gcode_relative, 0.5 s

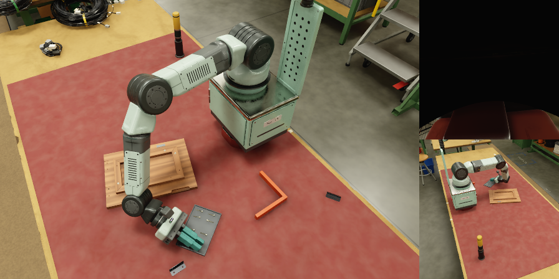R 400 314 781, -47 80 -39, -83 -54 -12, 8. Camera 552 655 1690, -33 -57 -76, -86 51 -1

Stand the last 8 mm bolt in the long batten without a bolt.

G91 G1 X1.8 Y0.3 Z-0.9 A-3.4 B4.4 C-0.2 S9.1
